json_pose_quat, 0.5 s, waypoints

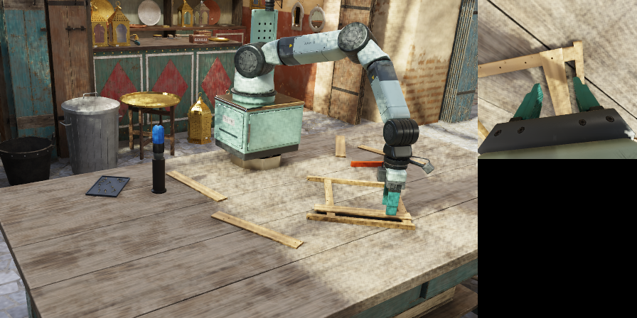R 574 57 44, 1 1 -100, 75 -66 0, 58. Camera 1391 -1048 645, -77 54 -35, 56 83 4
{"arm": {"position": [0.574, 0.057, 0.044], "rotation": [0.002, -0.912, -0.411, -0.004], "gripper": 0.058}}

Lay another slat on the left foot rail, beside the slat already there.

{"arm": {"position": [0.574, 0.057, 0.052], "rotation": [0.000, -0.911, -0.412, 0.001]}}
